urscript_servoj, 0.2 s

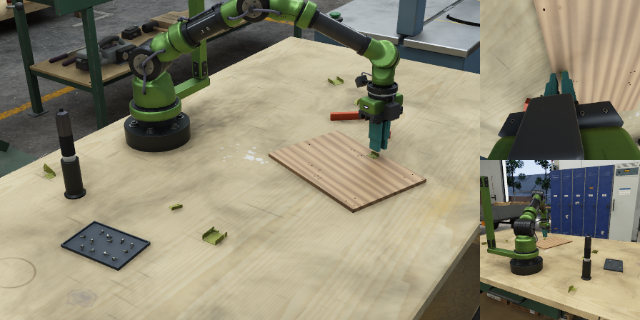R joints -18 54 9 63 -31 73 28, 522 210 802, 4 -2 -100, -35 -94 1, 11. Camera 1064 -1059 1503, -53 70 -48, 80 59 -2
servoj([-0.3090, 0.9512, 0.1655, 1.0932, -0.5457, 1.2764, 0.4919])
rq_move(225)

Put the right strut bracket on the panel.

servoj([-0.3083, 0.9393, 0.1643, 1.0917, -0.5482, 1.2932, 0.4831])
rq_move(157)
